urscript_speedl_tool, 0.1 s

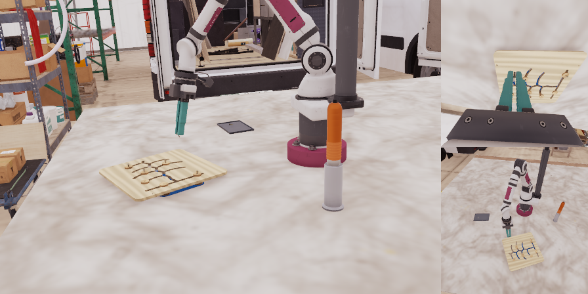R -143 344 1241, -19 97 -15, 51 -4 -86, 6. Camera 443, -2 31 95, 100 6 0

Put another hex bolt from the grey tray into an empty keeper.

speedl(in_tool([-0.165, 0.146, 0.070, -0.06, -0.50, -0.22]), a=5)
rq_move(244)
